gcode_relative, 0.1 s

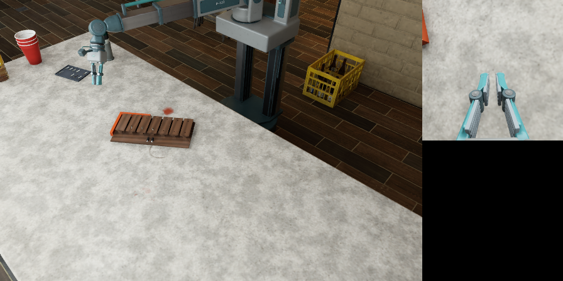R 873 -166 70, 43 30 -85, 40 -91 -12, 10. Base. Camera 1465 1122 936, -52 -51 -68, -70 72 0

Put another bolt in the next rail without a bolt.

G91 G1 X0.0 Y-24.6 Z-0.5 A-1.0 B2.2 C-0.7 S10.3
